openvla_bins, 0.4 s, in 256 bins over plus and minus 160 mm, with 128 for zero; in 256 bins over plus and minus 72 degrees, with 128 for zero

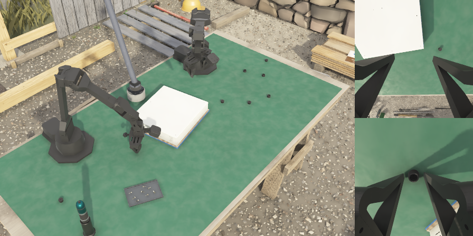R -187 146 1706, 1 74 67, 6 -67 74, 34. L 96 -217 1737, 2 71 70, 70 -51 50, 66. Camera 1271, -1 -74 -67

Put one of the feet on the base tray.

128 129 129 128 128 128 79 128 128 128 128 128 128 255
